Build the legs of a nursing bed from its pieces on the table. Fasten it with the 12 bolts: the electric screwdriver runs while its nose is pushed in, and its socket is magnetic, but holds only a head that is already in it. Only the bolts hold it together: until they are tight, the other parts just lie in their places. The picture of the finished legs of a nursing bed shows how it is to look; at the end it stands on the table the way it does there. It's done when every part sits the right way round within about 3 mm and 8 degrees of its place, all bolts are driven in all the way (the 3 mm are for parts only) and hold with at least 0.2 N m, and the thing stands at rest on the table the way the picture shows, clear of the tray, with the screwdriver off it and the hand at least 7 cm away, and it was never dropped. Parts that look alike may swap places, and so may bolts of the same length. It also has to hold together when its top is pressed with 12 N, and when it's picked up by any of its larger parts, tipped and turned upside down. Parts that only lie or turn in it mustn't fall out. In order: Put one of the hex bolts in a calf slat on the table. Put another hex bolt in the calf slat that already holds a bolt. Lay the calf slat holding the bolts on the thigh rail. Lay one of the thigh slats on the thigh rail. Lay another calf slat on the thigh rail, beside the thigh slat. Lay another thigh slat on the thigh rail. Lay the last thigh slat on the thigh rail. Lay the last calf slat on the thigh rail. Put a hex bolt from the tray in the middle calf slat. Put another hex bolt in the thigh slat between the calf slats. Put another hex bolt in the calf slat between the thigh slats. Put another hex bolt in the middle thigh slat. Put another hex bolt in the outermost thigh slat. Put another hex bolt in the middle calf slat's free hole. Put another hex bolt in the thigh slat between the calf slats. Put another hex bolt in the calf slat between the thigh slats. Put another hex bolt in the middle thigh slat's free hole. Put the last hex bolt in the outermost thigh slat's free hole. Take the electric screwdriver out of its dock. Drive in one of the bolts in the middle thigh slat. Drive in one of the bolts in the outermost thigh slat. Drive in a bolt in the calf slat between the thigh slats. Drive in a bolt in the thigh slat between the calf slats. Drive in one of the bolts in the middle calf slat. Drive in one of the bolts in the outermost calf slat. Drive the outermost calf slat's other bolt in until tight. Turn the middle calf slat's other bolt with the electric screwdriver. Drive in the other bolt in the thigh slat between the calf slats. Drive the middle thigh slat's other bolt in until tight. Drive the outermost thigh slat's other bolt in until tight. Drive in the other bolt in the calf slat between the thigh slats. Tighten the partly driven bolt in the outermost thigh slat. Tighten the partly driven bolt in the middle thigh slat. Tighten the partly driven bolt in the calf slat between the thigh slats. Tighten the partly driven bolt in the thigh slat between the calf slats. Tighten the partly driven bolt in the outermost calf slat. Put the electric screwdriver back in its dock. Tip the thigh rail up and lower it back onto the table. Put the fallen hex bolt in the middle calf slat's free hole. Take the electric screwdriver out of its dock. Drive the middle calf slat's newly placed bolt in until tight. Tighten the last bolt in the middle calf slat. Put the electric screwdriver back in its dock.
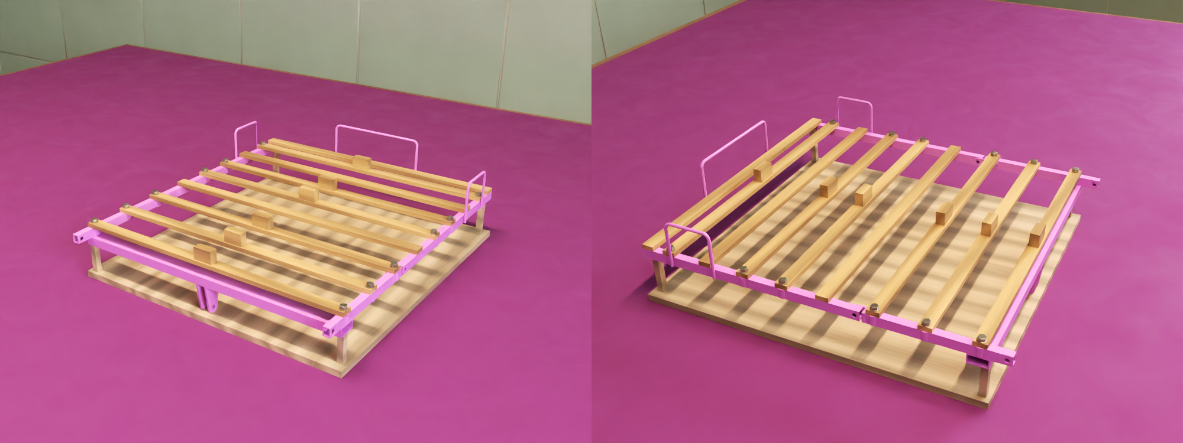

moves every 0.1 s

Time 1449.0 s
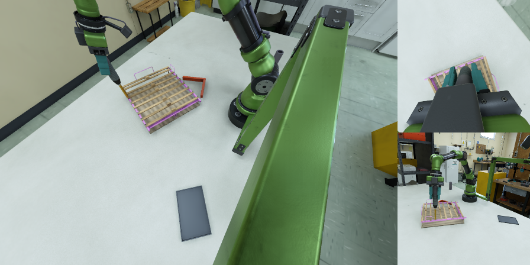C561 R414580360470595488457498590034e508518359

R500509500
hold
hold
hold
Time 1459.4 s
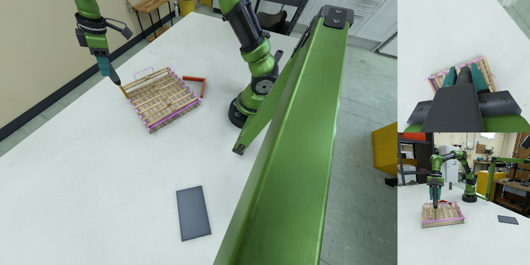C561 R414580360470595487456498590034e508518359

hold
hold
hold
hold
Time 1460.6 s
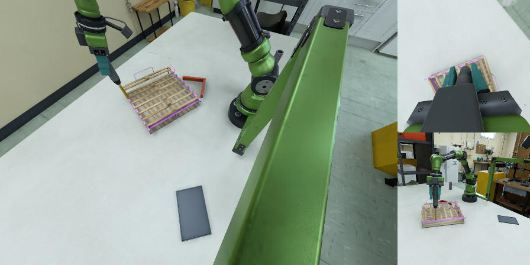C561 R414580360470595487456499590034e508518359

R501495500
R501494500
hold
R501498499
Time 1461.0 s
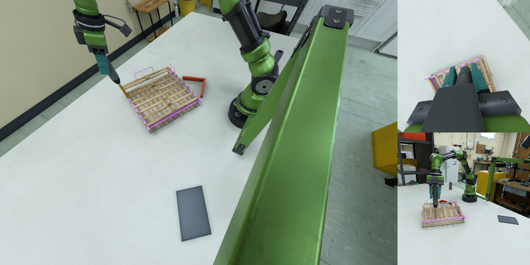C561 R414579360471595487456499590034e508518359

hold
hold
hold
hold
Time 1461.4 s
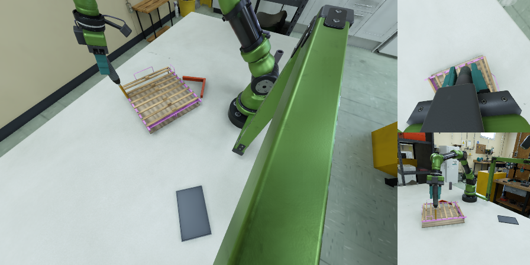C561 R415579359471595487456499590034e508518358

hold
hold
hold
hold
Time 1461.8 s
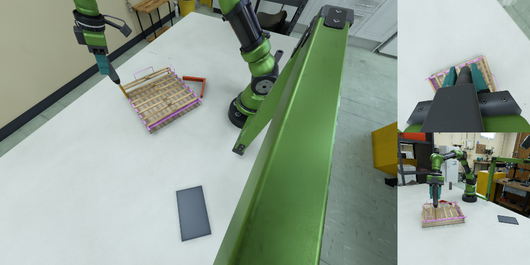C561 R415579359471595487456499590034e508518359

hold
hold
hold
hold
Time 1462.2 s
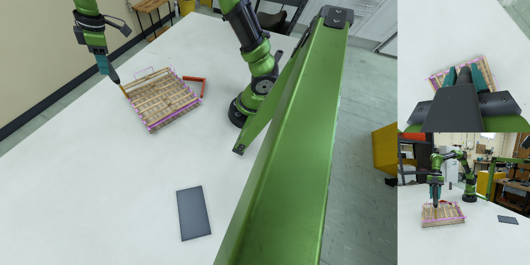C561 R415579359471595487456499590034e508518358

hold
hold
hold
hold
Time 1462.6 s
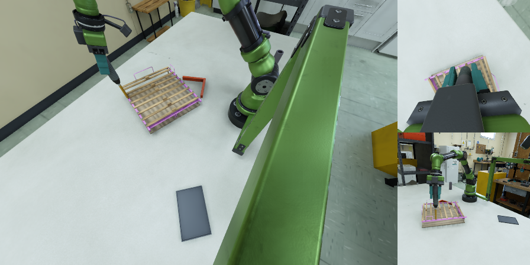C561 R415579359471595487456499590034e508518359

hold
hold
hold
hold
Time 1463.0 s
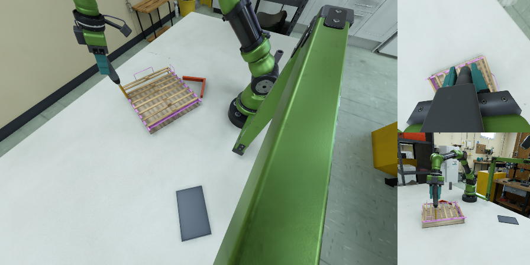C561 R415579359471595487456499590034e508518359

hold
hold
hold
hold
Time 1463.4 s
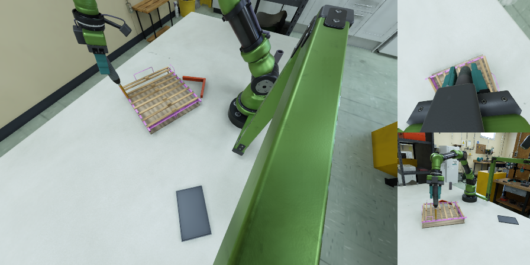C561 R415579359471595487457499590034e508518358

hold
hold
R500500500
R500501500
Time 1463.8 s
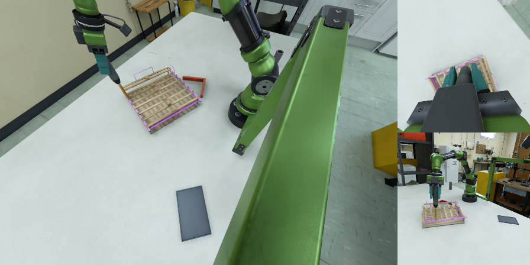C561 R415579359471595487457499590034e508518358

R500502499
R500503499
R500503499
R501504500
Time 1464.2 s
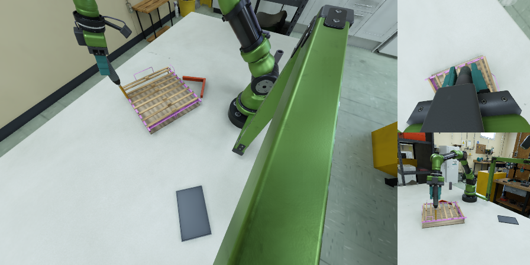C561 R414579359471595488457498590034e508518358

hold
R501502499
hold
hold
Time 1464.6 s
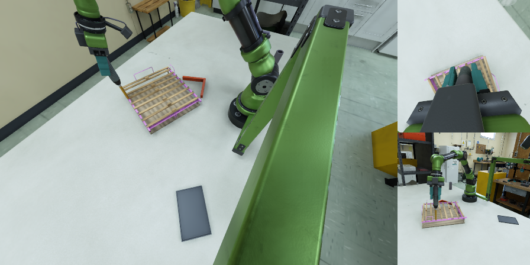C561 R415580359471595488457498590034e508518358

hold
hold
hold
hold
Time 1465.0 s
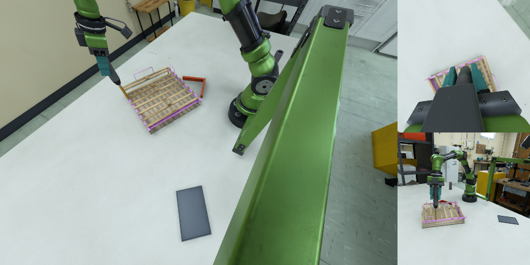C561 R415580359471595488456498590034e508518358

hold
R501503499
hold
R501503500
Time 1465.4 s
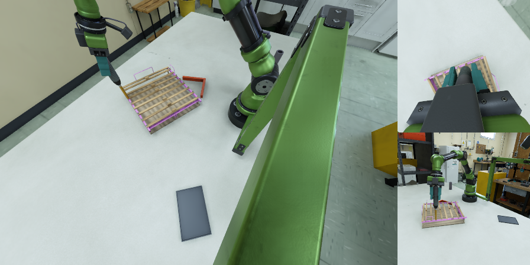C561 R415580359470595488456498590034e509518358

hold
hold
hold
hold
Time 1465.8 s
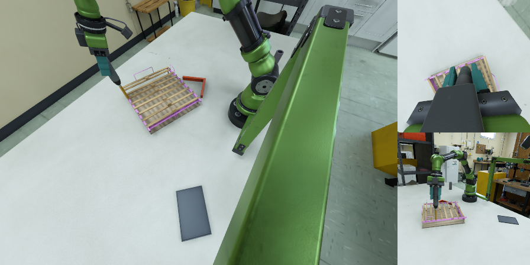C561 R415580359470595488456498590034e509518358

hold
hold
R501503499
hold
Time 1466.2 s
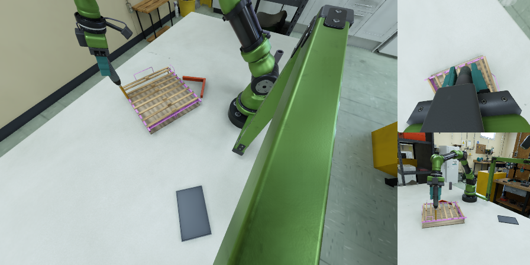C561 R415580359470595488456498590034e509518358

hold
hold
hold
R501504499
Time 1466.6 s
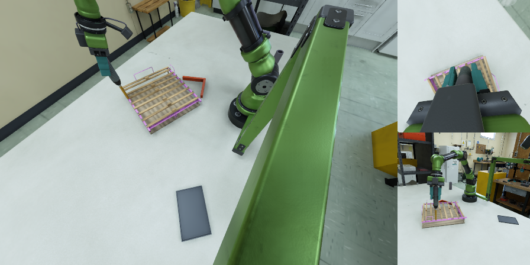C561 R415580359470595488456498590034e509517358

R501504500
hold
hold
hold
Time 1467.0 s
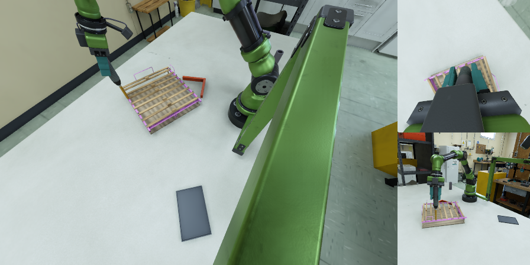C561 R415580359470595488456498590034e509517358

R501504499
hold
R500505499
hold
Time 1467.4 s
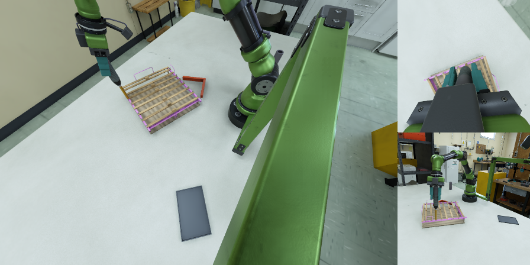C561 R415580359470595488456498590034e508518358

hold
hold
hold
hold
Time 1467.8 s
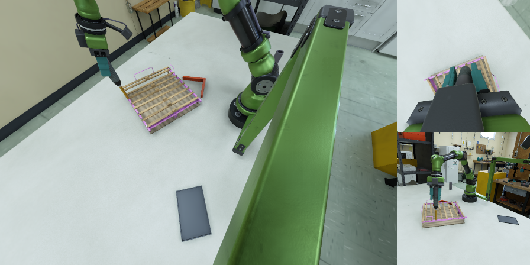C561 R414580359471595488456498590034e508518358

hold
hold
hold
hold
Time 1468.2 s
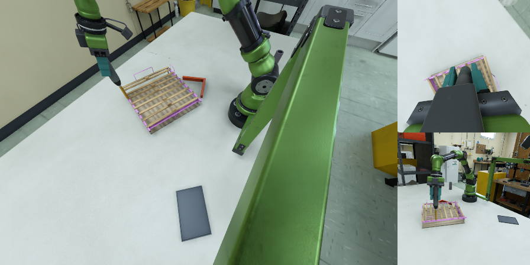C561 R415581359471595487456498590034e508518358

hold
hold
hold
hold
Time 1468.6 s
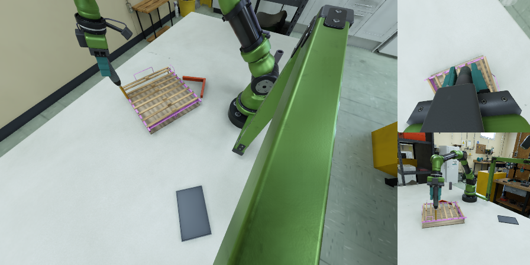C561 R415581359471595487456498590034e508518358

hold
R501505499
R501505500
hold
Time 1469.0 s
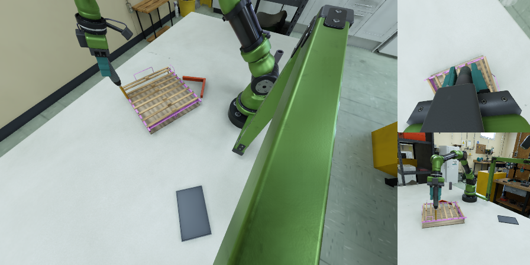C561 R415581359470595487456498590034e508518358

hold
hold
hold
hold
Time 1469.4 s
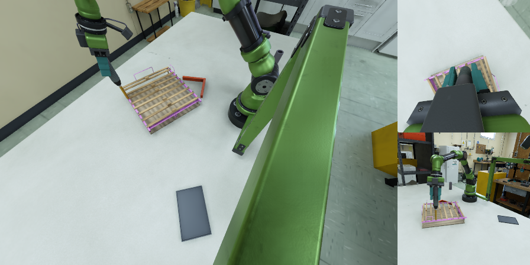C561 R415581359470595487456498590034e508518359

hold
hold
hold
hold
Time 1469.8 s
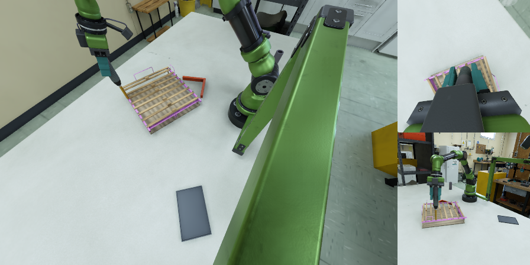C561 R415581359470595487456498590034e508518359

hold
R501505500
hold
hold
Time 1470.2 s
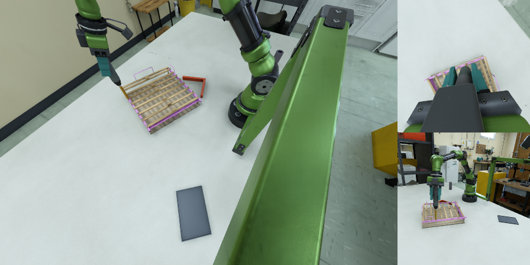C561 R415581359470595487456499590034e508518359

hold
hold
hold
hold
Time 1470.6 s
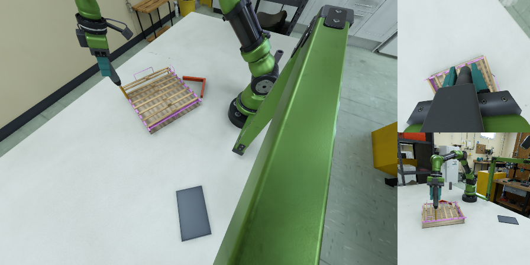C561 R415581359470595487456499590034e508518359

R501504500
R500501501
R500498502
R500497502
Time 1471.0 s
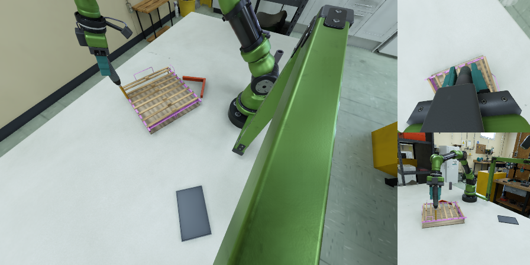C561 R415580359471595487456499590034e508518359

R500496501
R500494501
R501493501
hold
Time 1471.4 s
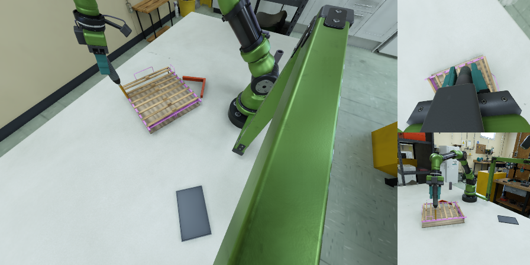C561 R415579360471595487456499590034e508518359

hold
hold
R500500500
hold
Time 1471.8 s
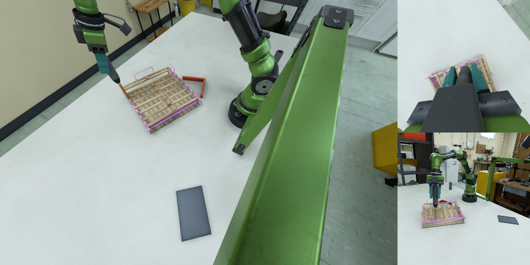C561 R415578360471595487456499590034e508518359

hold
hold
hold
hold
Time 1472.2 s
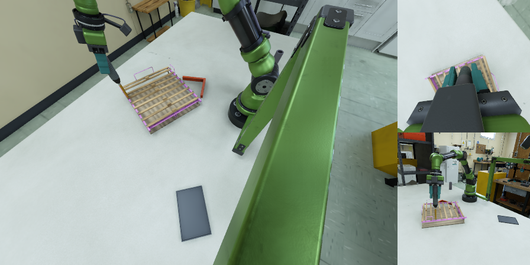C561 R415578360471595487457499590034e508518359

hold
hold
hold
hold
